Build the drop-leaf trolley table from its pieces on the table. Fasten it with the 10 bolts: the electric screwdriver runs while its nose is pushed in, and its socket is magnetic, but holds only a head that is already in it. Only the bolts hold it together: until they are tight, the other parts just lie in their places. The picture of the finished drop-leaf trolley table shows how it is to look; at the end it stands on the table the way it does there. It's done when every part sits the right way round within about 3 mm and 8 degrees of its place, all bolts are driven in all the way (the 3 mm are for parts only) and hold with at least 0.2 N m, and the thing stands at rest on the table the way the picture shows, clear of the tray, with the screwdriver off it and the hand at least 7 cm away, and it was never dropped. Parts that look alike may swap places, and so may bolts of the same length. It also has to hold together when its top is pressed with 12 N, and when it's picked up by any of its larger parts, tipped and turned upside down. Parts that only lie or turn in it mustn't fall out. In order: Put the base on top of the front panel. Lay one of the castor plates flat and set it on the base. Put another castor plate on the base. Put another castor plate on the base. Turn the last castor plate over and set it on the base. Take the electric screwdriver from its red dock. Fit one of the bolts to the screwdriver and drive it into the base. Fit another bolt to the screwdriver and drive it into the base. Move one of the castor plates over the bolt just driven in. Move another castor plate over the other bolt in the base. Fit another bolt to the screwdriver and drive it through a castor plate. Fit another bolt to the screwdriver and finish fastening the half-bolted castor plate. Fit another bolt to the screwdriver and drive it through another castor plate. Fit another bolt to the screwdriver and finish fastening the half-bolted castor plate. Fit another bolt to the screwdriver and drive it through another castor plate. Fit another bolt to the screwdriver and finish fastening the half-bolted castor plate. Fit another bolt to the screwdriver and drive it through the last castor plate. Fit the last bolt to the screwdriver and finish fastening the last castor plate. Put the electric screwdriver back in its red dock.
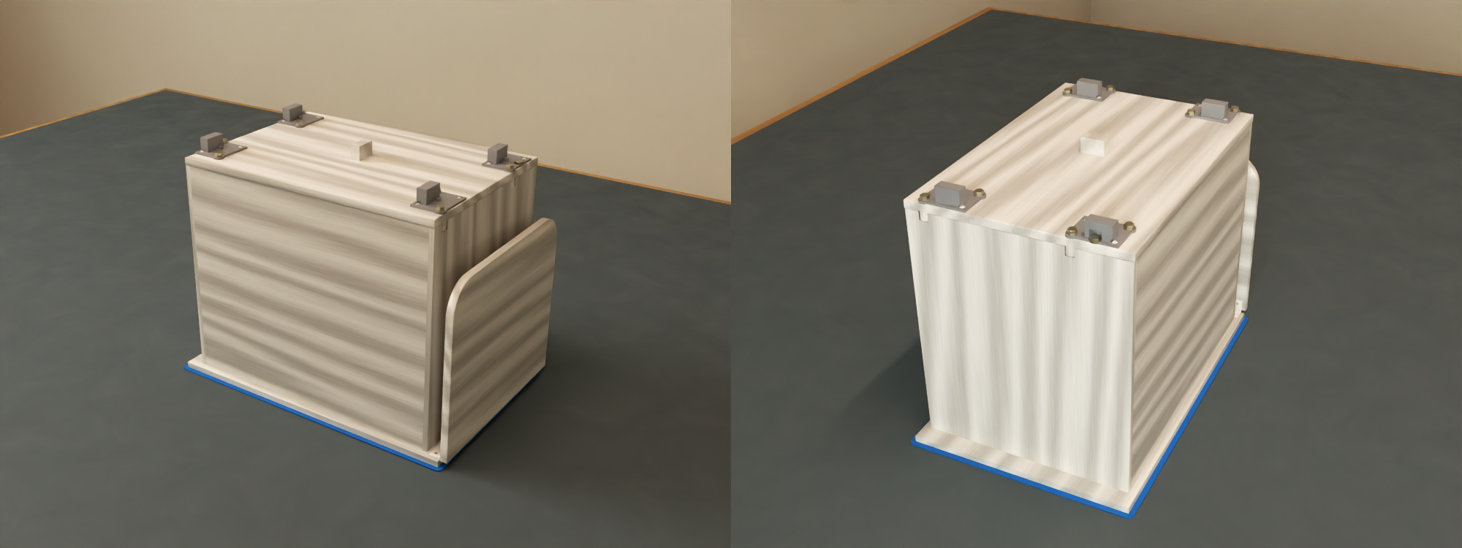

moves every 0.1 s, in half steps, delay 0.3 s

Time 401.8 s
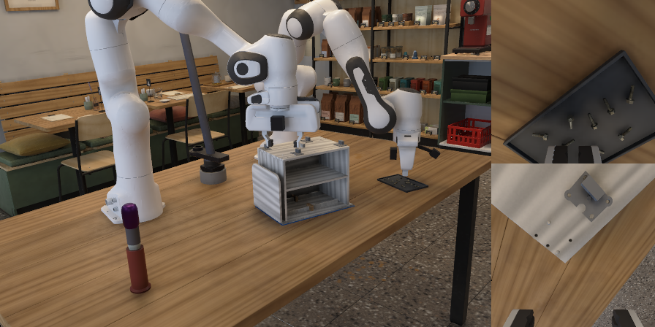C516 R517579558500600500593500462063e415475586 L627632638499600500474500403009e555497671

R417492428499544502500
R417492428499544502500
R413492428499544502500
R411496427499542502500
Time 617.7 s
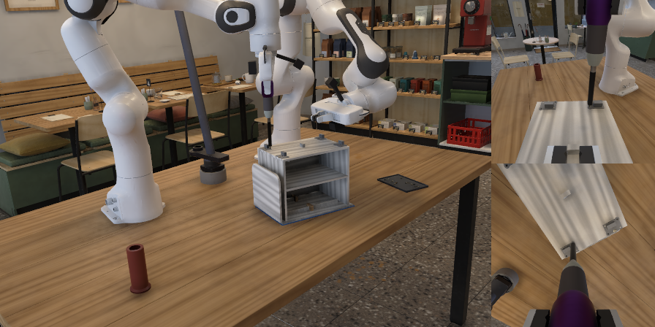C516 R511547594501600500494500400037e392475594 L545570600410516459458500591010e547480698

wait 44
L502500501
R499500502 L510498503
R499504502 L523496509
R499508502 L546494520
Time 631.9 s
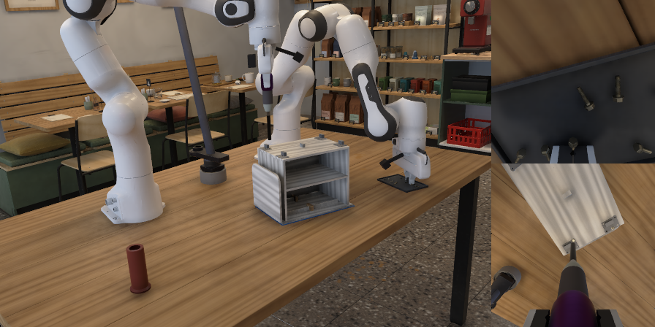C516 R511542595501600500494500400037e391475594 L631638634500600500483500599001e566501673

hold
hold
hold
hold
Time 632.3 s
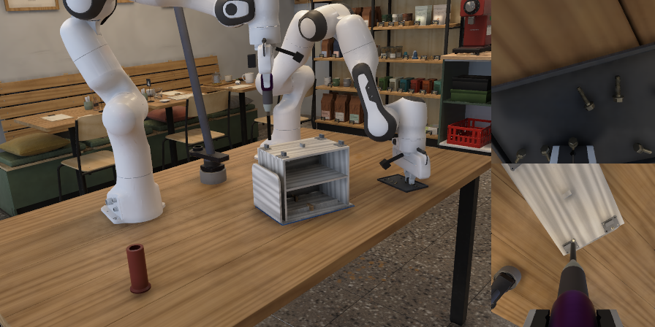C516 R511542595501600500494500400037e391475594 L631638634500600500483500599002e566501673

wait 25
R500494500 L500496500
R502484501 L498484499
R507468500500506500500 L497466498
R522452499500518500500 L495440497499498502500
R538444502500534500500 L487422495498498508500
R557444506500554500500 L467412485494498518500
R570446507500566500500 L442414477488494528500
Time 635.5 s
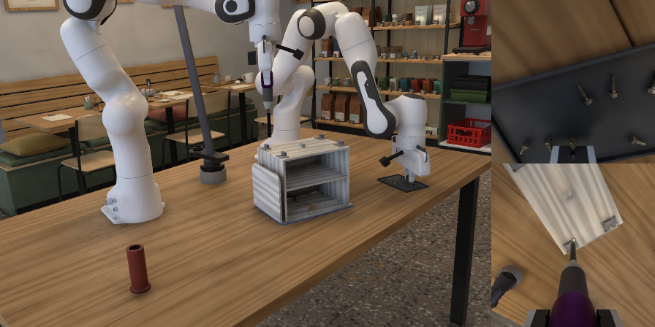C516 R511539595501600500492500400037e391475595 L630635634500600500483500599002e565499675

R576450505500568500500 L421422469485492537500
R570454504500562500500 L411434466483492544500
R556464500500550500500 L408444459482494545500
R538478499500534500500 L411446459482492545500
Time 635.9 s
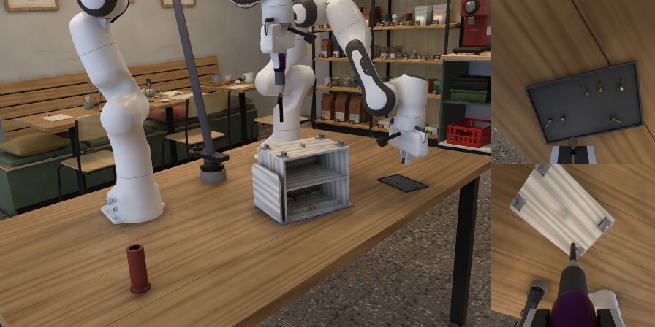C516 R522528595500600500456500410037e402474596 L623618631489599495480503598002e558489685

R521500501501520498500 L411444459483492548500
R508510502 L414440461483494548500
R502508501500502500500 L414438465483494548500
R500500500 L414438468484494546500
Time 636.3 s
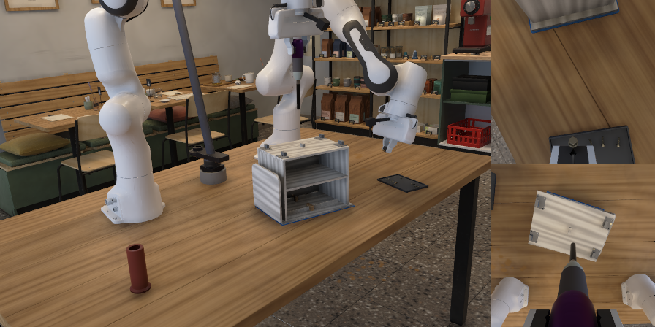C516 R534520595500600499426499433037e415475597 L604605623461590482473508596002e555483693

L413438467483494548500
R500498500 L414440465485496549500
L415440466485496549500
L414440465486496547500
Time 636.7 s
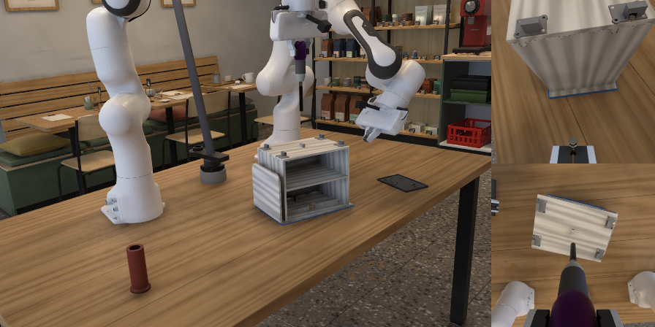C516 R535522596500600499423499436037e416475597 L586592616436570470465508593002e552481697

L411442466487496546500
L407448464490498541500
L408458459490500533500
L406472458493500524500
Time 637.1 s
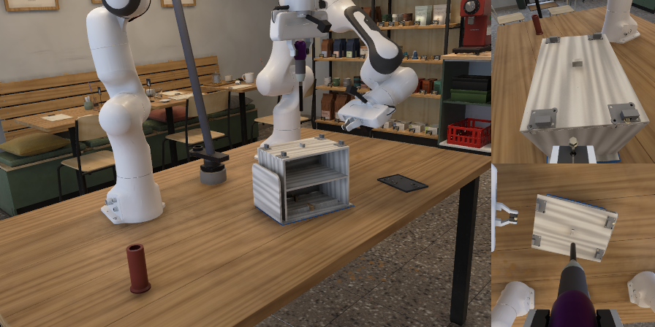C516 R535522596500600499423499436037e416475597 L568580609418542462460504591002e551480699

L411488462496500514500
L423498469
L446506477499498502500
L469506486
